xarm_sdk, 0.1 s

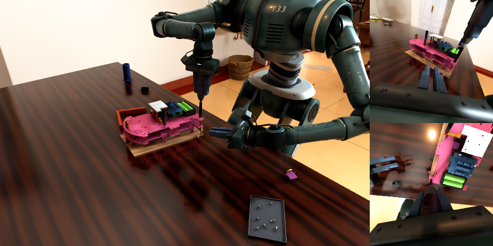R 379 -38 194, 1 0 -100, 34 -94 0, 31. L 434 94 101, 33 -92 -22, -94 -34 0, 10. Base. Camera 1031 685 634, -53 -67 -51, -78 62 0
right.set_servo_cartesian([378.7, -38.3, 194.4, 179.9, -0.4, 20.1])
right.set_gripper_position(243)
left.set_servo_cartesian([433.9, 93.9, 100.7, -179.5, -77.4, -70.6])
left.set_gripper_position(76)
base.move(0.0, 0.0, 0.0)

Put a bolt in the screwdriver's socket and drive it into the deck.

right.set_servo_cartesian([378.8, -38.3, 190.4, 180.1, -0.3, 20.1])
right.set_gripper_position(2)
left.set_servo_cartesian([434.0, 93.9, 100.7, -179.5, -77.4, -70.5])
base.move(-0.1, -0.2, 0.0)
